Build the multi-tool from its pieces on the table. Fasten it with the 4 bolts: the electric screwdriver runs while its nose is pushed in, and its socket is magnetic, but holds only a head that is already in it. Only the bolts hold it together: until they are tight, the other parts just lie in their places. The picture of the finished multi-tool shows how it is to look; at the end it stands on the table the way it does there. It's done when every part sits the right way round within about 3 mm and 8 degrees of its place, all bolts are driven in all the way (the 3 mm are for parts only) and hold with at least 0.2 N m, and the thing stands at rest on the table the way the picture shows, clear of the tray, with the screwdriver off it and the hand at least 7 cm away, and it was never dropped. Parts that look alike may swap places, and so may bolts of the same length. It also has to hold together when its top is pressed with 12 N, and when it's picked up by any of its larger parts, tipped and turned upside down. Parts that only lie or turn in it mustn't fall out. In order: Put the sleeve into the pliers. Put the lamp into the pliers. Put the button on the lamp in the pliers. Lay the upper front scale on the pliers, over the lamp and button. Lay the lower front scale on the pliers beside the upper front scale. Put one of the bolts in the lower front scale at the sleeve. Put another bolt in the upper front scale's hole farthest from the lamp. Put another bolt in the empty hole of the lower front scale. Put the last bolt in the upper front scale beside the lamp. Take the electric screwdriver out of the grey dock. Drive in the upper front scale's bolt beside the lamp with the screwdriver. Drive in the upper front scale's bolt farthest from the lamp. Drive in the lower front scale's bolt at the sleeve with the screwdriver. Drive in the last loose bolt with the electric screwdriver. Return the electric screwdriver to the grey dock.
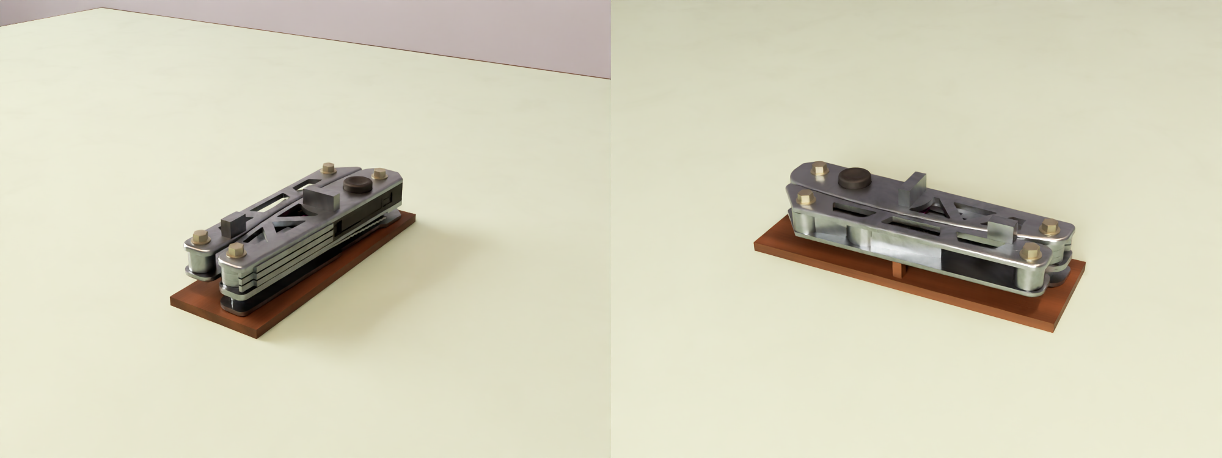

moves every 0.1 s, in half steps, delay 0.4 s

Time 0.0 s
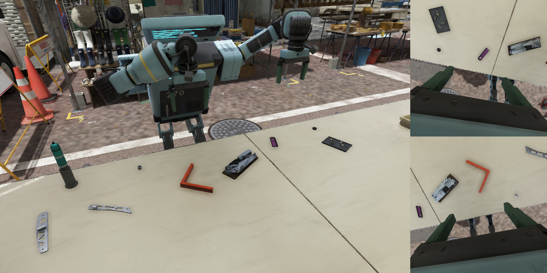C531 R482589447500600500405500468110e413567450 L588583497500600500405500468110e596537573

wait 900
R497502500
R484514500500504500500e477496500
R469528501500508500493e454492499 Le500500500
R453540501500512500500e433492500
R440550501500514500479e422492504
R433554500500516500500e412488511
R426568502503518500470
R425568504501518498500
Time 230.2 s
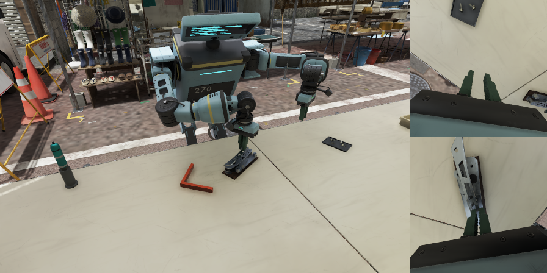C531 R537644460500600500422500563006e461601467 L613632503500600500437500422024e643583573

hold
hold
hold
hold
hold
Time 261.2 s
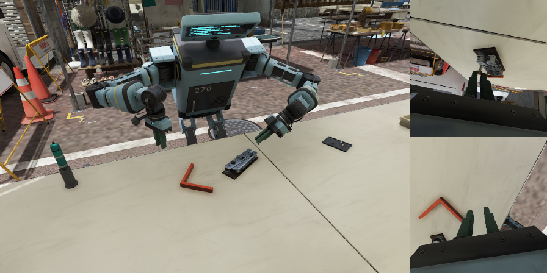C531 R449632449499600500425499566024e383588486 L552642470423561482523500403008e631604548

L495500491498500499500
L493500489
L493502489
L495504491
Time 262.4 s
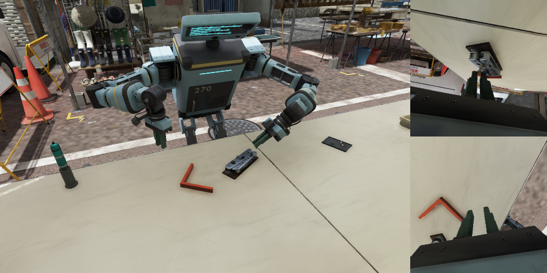C531 R449632449499600500425499566024e383588486 L548644465424563482523501403008e627605541

L500506497
L500506500
L500506500
L500506500
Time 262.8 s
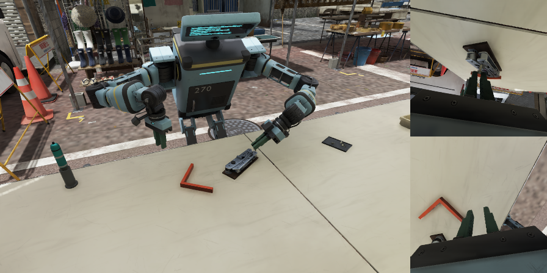C531 R449632449499600500425499566024e383588486 L547645463424563482523501403008e625606540

L500504500
L500502500
L498502499
L498502499499500502500
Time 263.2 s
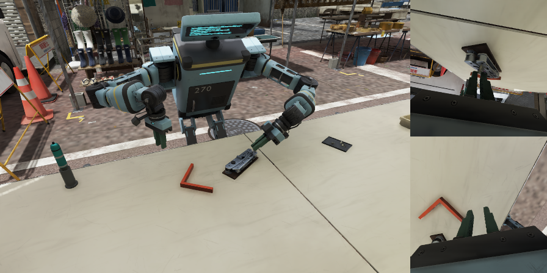C531 R449632449500600500425499566024e383588486 L547647463424563482523500403008e625607540

L500502500498500506500
L502500501496500515500
L502498501496500525500
L504498501495500529500
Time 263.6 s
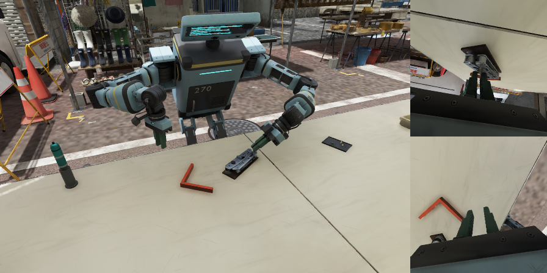C531 R449632449500600500425499566024e383588486 L547647462424562482523500403008e625607540

L506498499495500529500
L507498501492500529500
L507500501492500529500
L507502501494498526500e490530515
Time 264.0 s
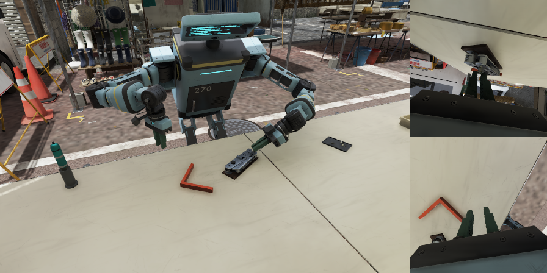C531 R449632449500600500425499566024e383588486 L547647463415549480523501403008e625613544

L504502501497500520500
L503504500497500513500
L500506500
L499504502
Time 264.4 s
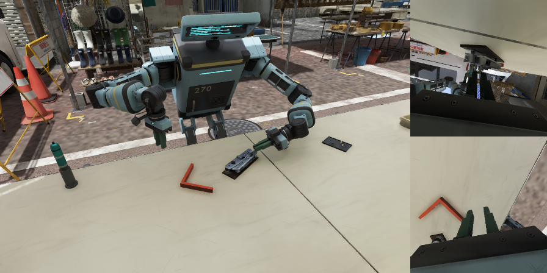C531 R449632449500600500425499566024e383588486 L549647463407529478523501403008e622622548

hold
L500502500
hold
hold
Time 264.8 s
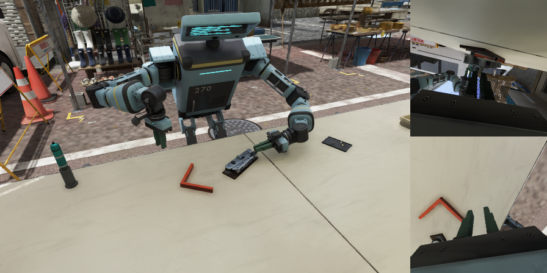C531 R449632449500600500425499566024e383588486 L549648463405523477523501403008e621624549

L500500500500500500514
L500500500500500500506
hold
hold
hold
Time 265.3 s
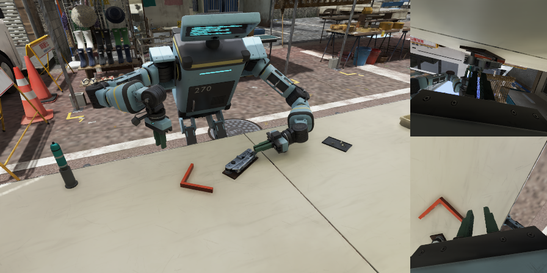C531 R449632449499600500425499566024e383588486 L549648463405523478523501403008e621624549

hold
hold
hold
hold
